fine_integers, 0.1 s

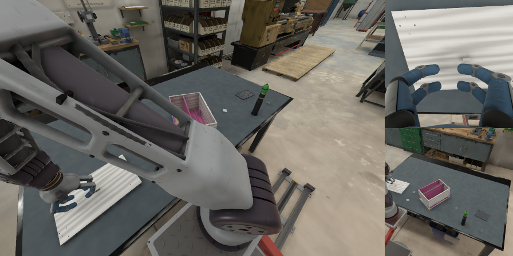R 679 359 63, 0 0 -100, 6 -100 0, 30, tips 18 -23 130, 18 23 130, -18 23 130, -18 -23 130. Base. Camera 275 137 617, 53 -45 -72, -65 -76 0
67943,35903,6253,-31369,-904,-52,3000,1842,-2331,13044,1842,2270,13024,-1842,2269,13019,-1842,-2271,13020,0,0,0

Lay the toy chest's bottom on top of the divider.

67956,35926,6225,-31379,-905,-54,3015,1842,-2262,13036,1842,2297,13036,-1842,2296,13031,-1842,-2297,13031,-29,-3673,-8
